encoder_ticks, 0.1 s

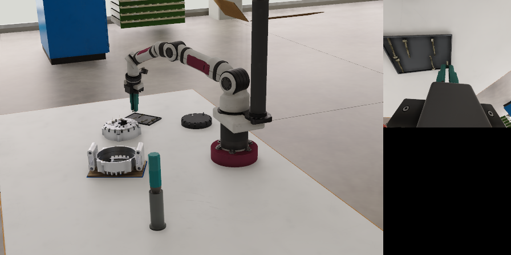R joints 67 73 40 -27 64 -112, 214 -585 797, -3 -26 -96, 54 -82 20, 7. Camera 748 1583 1561, -32 -87 -36, -93 36 -2
2808,2876,2500,1739,2776,772,7

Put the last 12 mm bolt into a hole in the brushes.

2808,2869,2498,1736,2787,768,0
